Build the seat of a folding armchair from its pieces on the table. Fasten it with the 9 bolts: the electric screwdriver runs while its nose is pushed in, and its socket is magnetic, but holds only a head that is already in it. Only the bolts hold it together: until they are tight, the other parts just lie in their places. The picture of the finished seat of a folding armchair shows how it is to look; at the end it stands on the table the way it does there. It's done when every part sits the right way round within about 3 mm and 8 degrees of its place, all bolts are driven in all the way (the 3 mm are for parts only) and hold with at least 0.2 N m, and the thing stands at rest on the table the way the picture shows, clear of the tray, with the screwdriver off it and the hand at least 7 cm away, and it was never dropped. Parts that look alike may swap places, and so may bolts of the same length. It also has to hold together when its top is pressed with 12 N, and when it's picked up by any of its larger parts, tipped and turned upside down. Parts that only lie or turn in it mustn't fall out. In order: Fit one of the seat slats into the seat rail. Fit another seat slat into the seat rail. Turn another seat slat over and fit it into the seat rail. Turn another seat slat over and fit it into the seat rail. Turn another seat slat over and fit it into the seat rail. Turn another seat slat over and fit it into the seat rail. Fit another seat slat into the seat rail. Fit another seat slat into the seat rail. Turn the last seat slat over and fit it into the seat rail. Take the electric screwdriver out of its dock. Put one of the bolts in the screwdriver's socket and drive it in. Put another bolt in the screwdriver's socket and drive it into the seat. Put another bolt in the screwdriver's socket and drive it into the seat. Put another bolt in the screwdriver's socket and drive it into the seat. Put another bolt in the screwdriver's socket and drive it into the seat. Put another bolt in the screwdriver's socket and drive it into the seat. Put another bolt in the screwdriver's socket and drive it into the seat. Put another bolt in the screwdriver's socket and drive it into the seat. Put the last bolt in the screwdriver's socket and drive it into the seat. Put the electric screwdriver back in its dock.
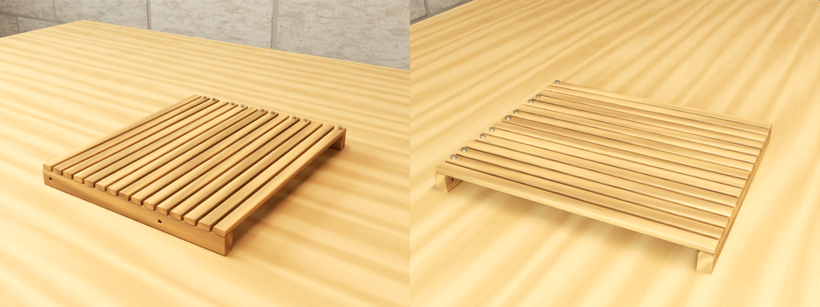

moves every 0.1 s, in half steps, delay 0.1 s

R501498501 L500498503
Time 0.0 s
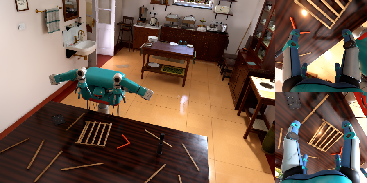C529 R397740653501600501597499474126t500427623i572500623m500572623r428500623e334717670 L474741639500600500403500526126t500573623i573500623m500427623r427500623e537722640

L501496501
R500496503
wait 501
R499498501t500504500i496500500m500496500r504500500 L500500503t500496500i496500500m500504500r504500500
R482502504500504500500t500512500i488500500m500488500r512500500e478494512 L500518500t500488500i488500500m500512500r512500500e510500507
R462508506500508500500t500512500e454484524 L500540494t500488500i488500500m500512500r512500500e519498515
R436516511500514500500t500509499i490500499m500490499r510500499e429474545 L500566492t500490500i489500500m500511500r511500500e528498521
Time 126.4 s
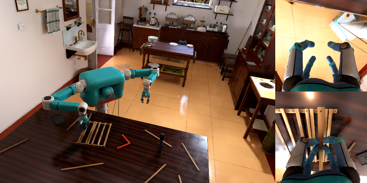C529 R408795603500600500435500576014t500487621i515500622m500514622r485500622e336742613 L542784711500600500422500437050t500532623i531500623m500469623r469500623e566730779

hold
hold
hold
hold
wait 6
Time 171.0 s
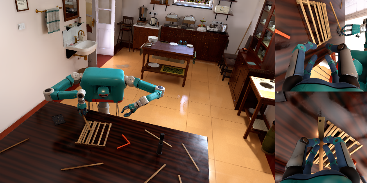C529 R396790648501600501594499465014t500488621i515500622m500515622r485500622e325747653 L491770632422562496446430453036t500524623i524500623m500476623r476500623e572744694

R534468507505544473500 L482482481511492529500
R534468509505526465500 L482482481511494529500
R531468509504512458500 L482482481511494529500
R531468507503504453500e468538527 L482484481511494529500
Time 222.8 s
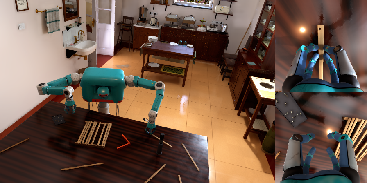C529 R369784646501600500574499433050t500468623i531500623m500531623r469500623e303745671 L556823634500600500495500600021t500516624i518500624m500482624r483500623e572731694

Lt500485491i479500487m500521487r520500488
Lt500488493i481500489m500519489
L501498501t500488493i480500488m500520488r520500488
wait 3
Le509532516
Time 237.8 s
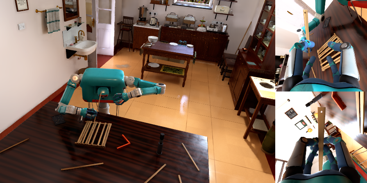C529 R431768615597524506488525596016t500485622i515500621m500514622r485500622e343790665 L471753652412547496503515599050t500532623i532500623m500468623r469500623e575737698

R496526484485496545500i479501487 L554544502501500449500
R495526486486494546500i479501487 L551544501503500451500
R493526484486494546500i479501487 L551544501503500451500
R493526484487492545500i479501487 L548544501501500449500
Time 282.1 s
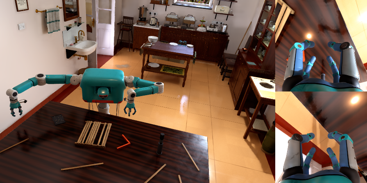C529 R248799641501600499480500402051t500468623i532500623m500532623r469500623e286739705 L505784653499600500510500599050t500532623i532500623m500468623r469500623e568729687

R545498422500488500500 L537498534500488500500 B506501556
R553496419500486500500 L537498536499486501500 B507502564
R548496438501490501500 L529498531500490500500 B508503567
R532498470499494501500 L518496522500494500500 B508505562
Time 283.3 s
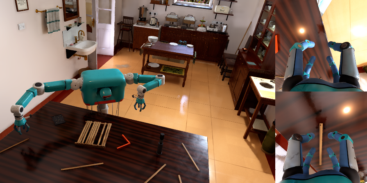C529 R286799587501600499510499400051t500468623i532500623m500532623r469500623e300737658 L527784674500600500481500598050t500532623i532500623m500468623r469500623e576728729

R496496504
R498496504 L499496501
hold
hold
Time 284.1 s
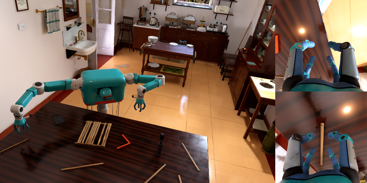C529 R285799588501600499509499400051t500468623i532500623m500532623r469500623e299736659 L527784674500600500481500598050t500532623i532500623m500468623r469500623e575728728

hold
hold
hold
hold
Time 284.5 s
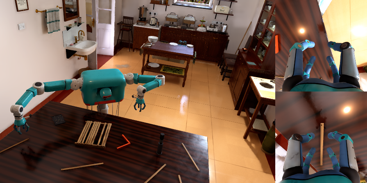C529 R285799587501600499509499400051t500468623i532500623m500532623r469500623e299736659 L527784674500600500481500598050t500532623i532500623m500468623r469500623e575728728

hold
hold
hold
hold
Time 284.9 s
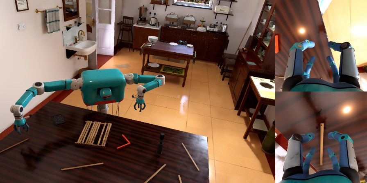C529 R285799587501600499509499400051t500468623i532500623m500532623r469500623e299736659 L527784673500600500481500598050t500532623i532500623m500468623r469500623e575728728

hold
hold
hold
hold
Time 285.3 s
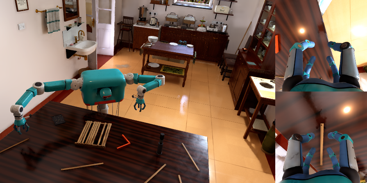C529 R285799587501600499509499400051t500468623i532500623m500532623r469500623e299736659 L527784673500600500481500598050t500532623i532500623m500468623r469500623e576728728

hold
hold
hold
hold
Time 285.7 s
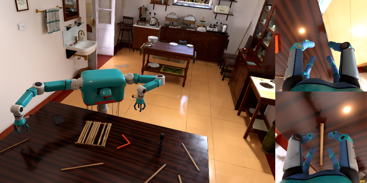C529 R285799587501600499509499400051t500468623i532500623m500532623r469500623e299736659 L527784673500600500481500598050t500532623i532500623m500468623r469500623e576728728

hold
hold
hold
hold
hold
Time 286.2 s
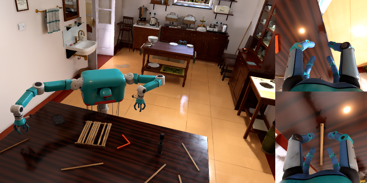C529 R285799587501600499509499400051t500468623i532500623m500532623r469500623e299736659 L527784673500600500481500598050t500532623i532500623m500468623r469500623e576728728

hold
hold
hold
hold
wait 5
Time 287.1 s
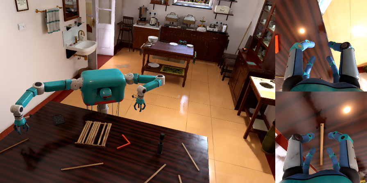C529 R285799587501600499509499400051t500468623i532500623m500532623r469500623e299736659 L527784673500600500481500598050t500532623i532500623m500468623r469500623e576728728

hold
hold
hold
hold
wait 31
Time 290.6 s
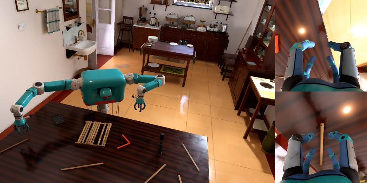C529 R285799587501600499509499400051t500468623i532500623m500532623r469500623e299736659 L527784673500600500481500598050t500532623i532500623m500468623r469500623e576728728

hold
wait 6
R499504499
R496518493
R489540483
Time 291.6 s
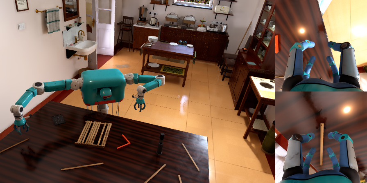C529 R285799587500600499509499400051t500468623i532500623m500532623r469500623e299737658 L527784674500600500481500598050t500532623i532500623m500468623r469500623e576728728

R480562473
R481570471
R487562477
R492546486
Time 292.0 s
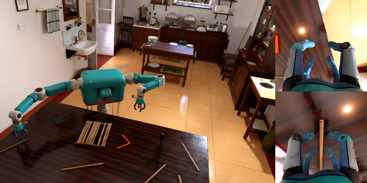C529 R282812582501600500509500400051t500468623i532500623m500532623r469500623e304748651 L527784673500600500481500598050t500532623i532500623m500468623r469500623e575728728

R496532493
R497526497
R499522499
R499516501
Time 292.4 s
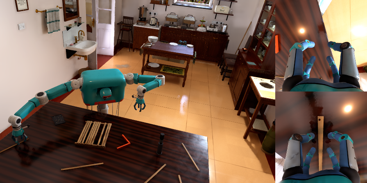C529 R281821580501600499509499400051t500468623i532500623m500532623r469500623e309754646 L527784673500600500481500598050t500532623i532500623m500468623r469500623e575728728

R499506501
hold
hold
hold
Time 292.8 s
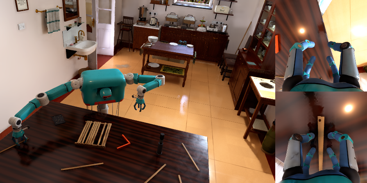C529 R281823580500600499509499400051t500468623i532500623m500532623r469500623e310756645 L527784673500600500481500598050t500532623i532500623m500468623r469500623e576728728

hold
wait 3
R499500501
hold
R501500501t500506500i494500500m500494500r506500500
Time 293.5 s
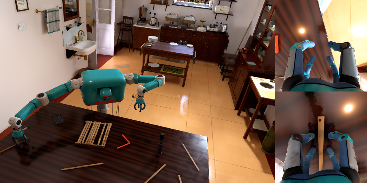C529 R281823580500600499509499400051t500468623i532500623m500532623r469500623e310756645 L527784673500600500481500598050t500532623i532500623m500468623r469500623e575728728

Rt500512500i488500500m500488500r512500500
Rt500512500i488500500m500488500r512500500
Rt500512500i487500500m500488500r512500500
Rt500505500i494500500m500494500r505500500
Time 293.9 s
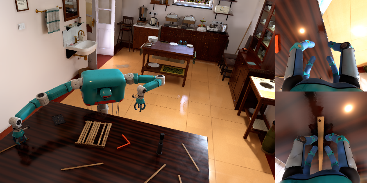C529 R281823580500600499509499400029t500480623i523500623m500522623r479500623e310756645 L527784674500600500481500598050t500532623i532500623m500468623r469500623e575728728

Rt500505500i494500500m500494500r505500500
Rt500502499i496500499m500496499r503500499
Rt500509496i488500494m500488494r512500494
R499500501t500514492i480500489m500480488r519500489
Rt500514492i481500489m500480488r519500489
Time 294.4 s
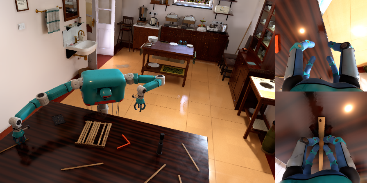C529 R281823580500600499509499400017t500486623i516500622m500515623r485500622e310756645 L527784673500600500481500598050t500532623i532500623m500468623r469500623e575728728

hold
Ri480500488m500480488r520500488
Rt500512493i479500487m500479487
Re501518504
hold
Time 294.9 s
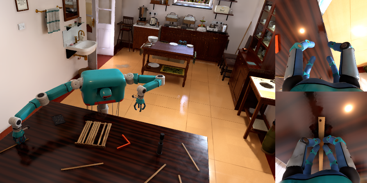C529 R281823580500600499509499400014t500488621i515500622m500515622r486500622e310756645 L527784673500600500481500598050t500532623i532500623m500468623r469500623e576728728

hold
hold
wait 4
R500490500 L499496499499496501500t500496500i495500500m500504500r504500500
R499474501 L497494494497490506500
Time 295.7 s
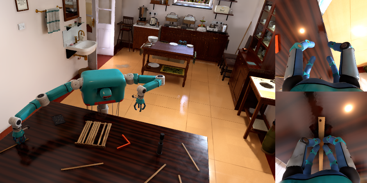C529 R281823580500600499509499400014t500488621i515500622m500515622r486500622e310758646 L527784673500600500481500598050t500532623i532500623m500468623r469500623e576729728

R501458501 L497490491497484511500t500496500i495500500m500504500r504500500
R503452503 L495488489497476514500t500496500i496500500m500504500r504500500
R511456506 L493486484495470518500t500496499i493500498m500506499r506500499
R528460512499498499500 L493486481497464523500t500490497i484500494m500515495r515500495
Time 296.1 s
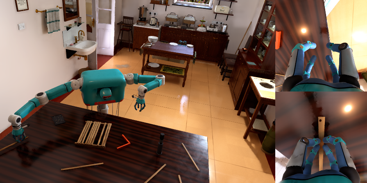C529 R281818580500600499509499400014t500488621i515500622m500515622r486500622e308755647 L527783672494600498472501596042t500528623i527500623m500472623r472500623e576729729

R549464523499496499500 L495484480498462524500t500484493i477500488m500523489r523500489
R573468530500494500500 L494484479499462525500t500487495i483500492m500517492r518500492
R588472535500492500500 L494484479501462527500t500508504i513500506m500489505r489500505
R595472537500492500500 L494484479501462527500i518500509
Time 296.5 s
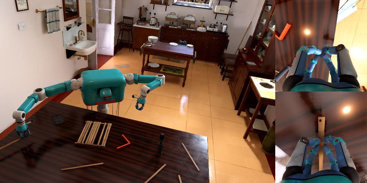C529 R289810583501600499511499401014t500488621i515500622m500515622r486500622e300749657 L525780667479597492447495585011t500514618i508500616m500490616r490500616e576729732

R595470537501492499500 L494484479503464527500i516500506
R592468537500492497500 L491484479505464528500
R591468538500492497500e495454515 L489484477506464530500t500501500e501498507
R591468541500492500500 L491484479509466530500
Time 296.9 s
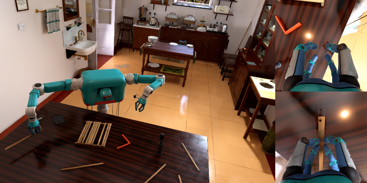C529 R312804592500600499518499402014t500488621i515500622m500515622r486500622e297740663 L523777662460591485426478564035t500525623i524500623m500476623r476500623e577730734

R592470539500492500500 L494484479509466530500
R592472537500490497500 L494484479512466530500
R591474538500490497500 L494484479512468530500
R591472538500492500500 L491484479513470532500
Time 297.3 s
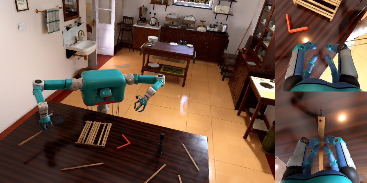C529 R332798601501600499524499403014t500488621i515500622m500515622r486500622e297733664 L521774657445581480420457541036t500525623i525500623m500476623r476500623e577731735

R591470538500492500500 L492484480516472532500
R590470536501492499500 L494484479516472532500
R588470535501492499500 L492484477517472533500
R588470535502492496500 L492486477519474534500
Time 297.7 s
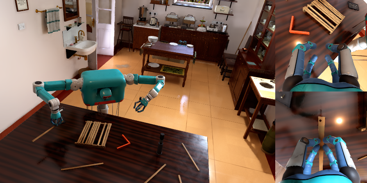C529 R352792609501600499530499405014t500488621i515500622m500515622r486500622e299736660 L519771651433569474426435518036t500525623i525500623m500476623r476500623e577733734

R590468536503488489500 L492484477520476533500
R590468536506486480500 L492486477520478533500
R590470536508482473500 L491486479522480535500
R591470538510480463500 L492484480523480536500
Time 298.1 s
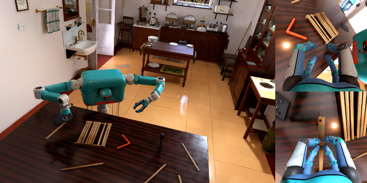C529 R372786617508600502538499407014t500488621i515500622m500515622r486500622e304744650 L517768646422555470444417494036t500525623i525500623m500476623r476500623e577737732

R588470538511480456500 L494484479524482535500
R584470539510478455500 L491484479524484535500
R582470538508478454500 L489486477524486535500
R585470538506480451500 L492486477526486536500
